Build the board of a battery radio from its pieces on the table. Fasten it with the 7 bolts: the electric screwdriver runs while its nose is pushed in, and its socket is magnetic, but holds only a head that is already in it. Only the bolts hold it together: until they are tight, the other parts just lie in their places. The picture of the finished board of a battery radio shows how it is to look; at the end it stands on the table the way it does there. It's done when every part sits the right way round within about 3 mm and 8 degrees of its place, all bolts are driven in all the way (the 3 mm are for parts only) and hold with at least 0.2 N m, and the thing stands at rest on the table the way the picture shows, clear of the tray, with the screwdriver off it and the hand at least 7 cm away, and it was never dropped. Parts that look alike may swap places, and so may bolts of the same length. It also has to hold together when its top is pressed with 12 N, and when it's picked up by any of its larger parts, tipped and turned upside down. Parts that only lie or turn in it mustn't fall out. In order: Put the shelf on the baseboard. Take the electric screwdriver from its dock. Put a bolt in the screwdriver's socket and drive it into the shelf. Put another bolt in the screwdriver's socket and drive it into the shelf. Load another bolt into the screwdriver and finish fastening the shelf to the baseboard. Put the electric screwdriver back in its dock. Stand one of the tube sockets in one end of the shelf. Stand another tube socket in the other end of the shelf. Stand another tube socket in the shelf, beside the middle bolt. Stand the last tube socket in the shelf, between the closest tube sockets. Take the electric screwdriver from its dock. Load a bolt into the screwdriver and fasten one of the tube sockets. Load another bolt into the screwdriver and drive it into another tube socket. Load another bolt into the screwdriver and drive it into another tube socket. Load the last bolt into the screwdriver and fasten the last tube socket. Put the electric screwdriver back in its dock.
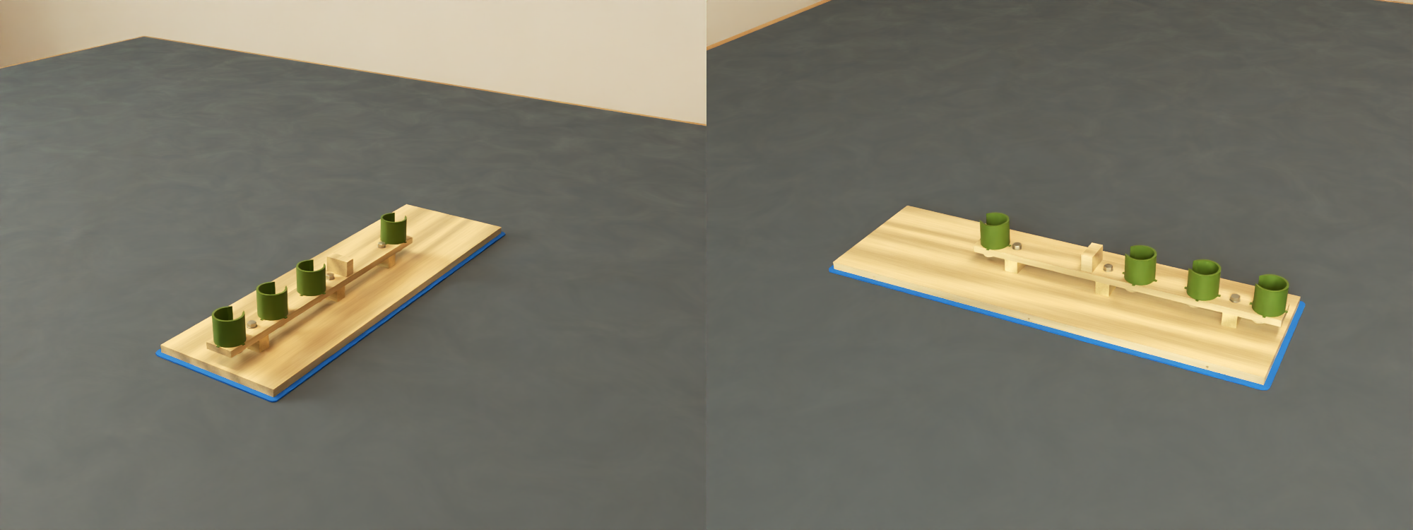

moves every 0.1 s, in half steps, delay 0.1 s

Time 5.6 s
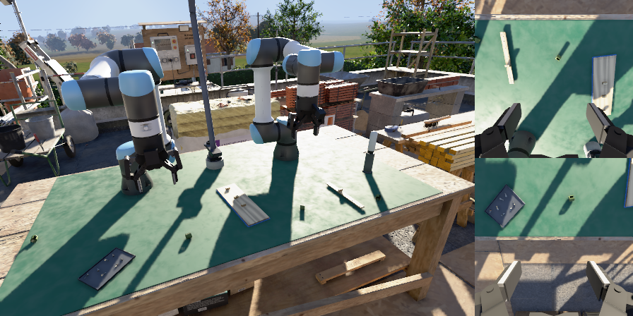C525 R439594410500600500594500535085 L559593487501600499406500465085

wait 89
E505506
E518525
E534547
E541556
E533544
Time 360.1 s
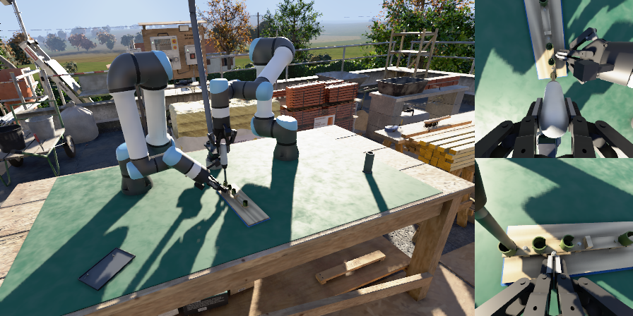C525 R477660507569571517535489407001 L478619523499600498406498465032

R501512498 L500510500
R500510500
R500508500500502500500
hold
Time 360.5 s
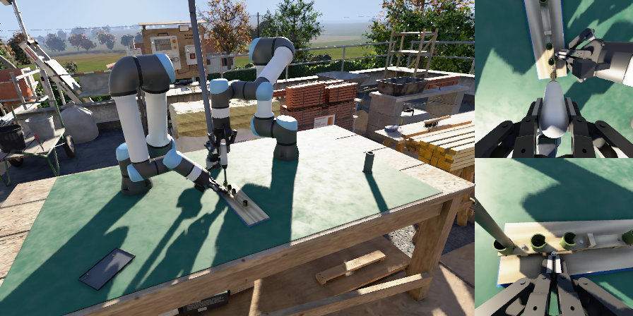C525 R477662507569570517535488407001 L478619523499600498406498465032

hold
hold
hold
hold
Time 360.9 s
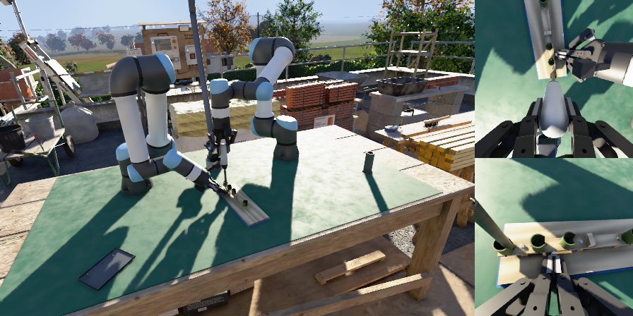C525 R477662507569570517534488407001 L478619523499600498406498465032

hold
hold
hold
hold
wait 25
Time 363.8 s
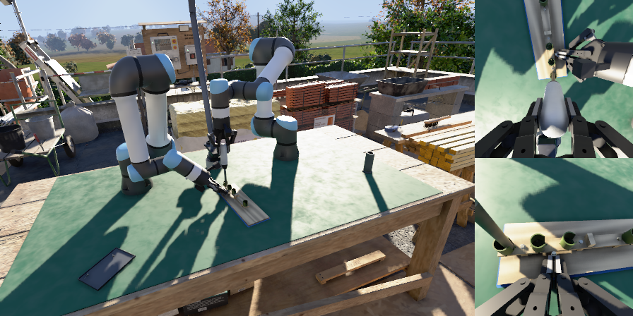C525 R477662507569570517534488407001 L478619523499600498406498465032

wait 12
L502502501
L502494501
L500480500
R500504500 L500464500
R500498500 L503444497
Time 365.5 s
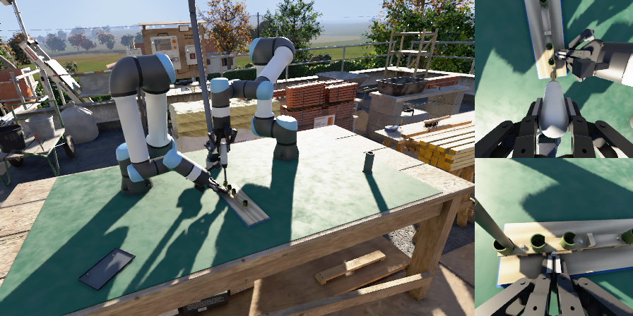C525 R477662507569570517534488407001 L478617523499600497406498465032

R497490501 L507442492502498501500
R494472500 L517450478501496503500
R491458496 L527460463500496504500
R487452489501498503500 L537474448500494506500
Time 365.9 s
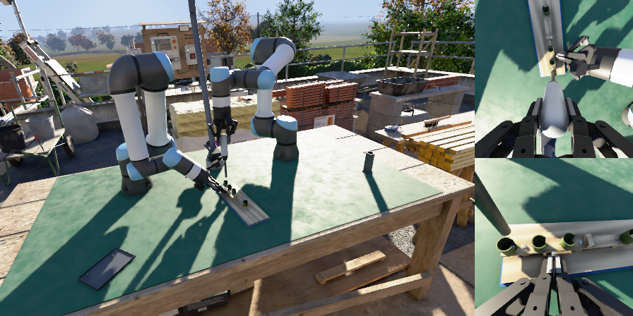C525 R476660507569570517534488407001 L480606521498600498407497464032

R482454480 L544484433501490509500
R474464467503498503500 L542492422500484513500
R467476451504498506500 L532494416497480518500
R461486432507496505500 L514496411496474522500
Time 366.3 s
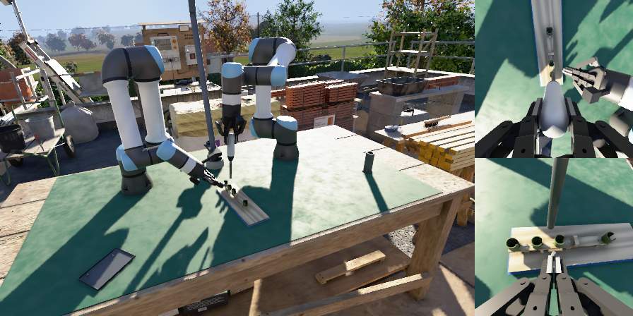C525 R472650502569570518535490407001 L488602507491600498410491457032

R457492422507496503500 L497494407494470528500
R453494416510496502500 L482494406494466534500
R451496413511498500500 L472492404494464538500
R450496411510498495500 L465494406496464539500
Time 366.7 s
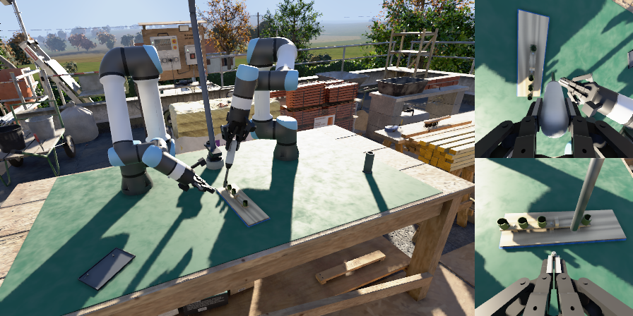C525 R463648487568569524538496408001 L489601488472596491425473439032

R450496411509498493500 L463498409497468535500
R452496412510500491500 L465506423497476531500
R454498412509502488500 L467514441497482525500
R460496419507502486500 L474514462498488516500
